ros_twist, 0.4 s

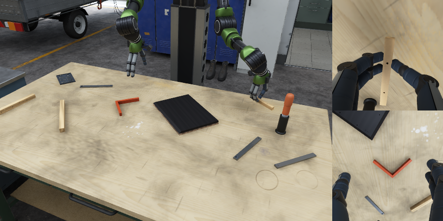R 650 6 237, -1 0 -100, 100 0 -1, 126, tips 0 -75 146, 12 74 147, -12 74 147. L 411 572 70, 0 0 -100, -80 61 0, 9, tips 0 13 145, 12 -13 147, -12 -13 146. Base. Camera 1730 632 764, -78 -34 -53, -40 92 0

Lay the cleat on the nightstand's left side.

right_twist: {linear: {x: 0.000, y: 0.000, z: 0.000}, angular: {x: 0.00, y: 0.00, z: 0.00}}
right_gripper: {position: 0.126}
right_thumb: {thumb_x: 0.000, thumb_y: 0.000, thumb_z: 0.000}
right_index: {index_x: 0.000, index_y: 0.000, index_z: 0.000}
right_middle: {middle_x: 0.000, middle_y: 0.000, middle_z: 0.000}
left_twist: {linear: {x: 0.037, y: -0.156, z: 0.017}, angular: {x: -0.03, y: -0.01, z: -0.64}}
left_gripper: {position: 0.000}
left_thumb: {thumb_x: 0.000, thumb_y: 0.002, thumb_z: 0.003}
left_index: {index_x: 0.000, index_y: 0.000, index_z: 0.000}
left_middle: {middle_x: 0.000, middle_y: 0.000, middle_z: 0.000}
cmd_vel: {linear: {x: 0.000, y: 0.000}, angular: {z: 0.000}}
